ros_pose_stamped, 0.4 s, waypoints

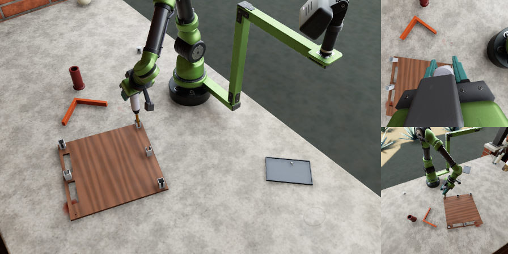R 270 25 162, 0 -58 -82, -100 0 0, 39. Camera 659 857 970, -41 -54 -74, -79 61 0
pose: {position: {x: 0.2703, y: 0.0251, z: 0.1616}, orientation: {x: 0.676, y: -0.673, z: 0.214, w: 0.213}}
gripper: {position: 0.0392}

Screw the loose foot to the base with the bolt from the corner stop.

pose: {position: {x: 0.2703, y: 0.0251, z: 0.1575}, orientation: {x: 0.675, y: -0.673, z: 0.214, w: 0.211}}
gripper: {position: 0.0002}
